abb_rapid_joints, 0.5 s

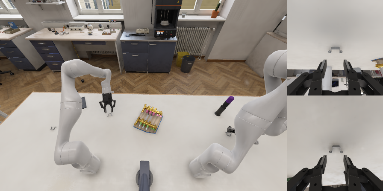R joints -35 35 42 134 -87 38 -49, 282 -641 58, 32 -11 -94, 33 94 0, 44. L joints -9 62 -16 70 6 91 -14, 454 313 57, -68 -10 -73, 15 -99 0, 44. Camera -81 2 826, 68 2 -73, 3 -100 0
T_ROB_R: MoveAbsJ [-35.5,35.5,42.0,134.3,-86.9,38.0,-49.3], vmax, fine, tool0;
T_ROB_R: g_MoveTo 44.3;
T_ROB_L: MoveAbsJ [-9.1,62.3,-15.9,70.3,5.6,91.5,-14.4], vmax, fine, tool0;
T_ROB_L: g_MoveTo 44.1;

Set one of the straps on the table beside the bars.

T_ROB_R: MoveAbsJ [-35.3,38.0,42.3,135.3,-91.6,39.2,-45.1], vmax, fine, tool0;
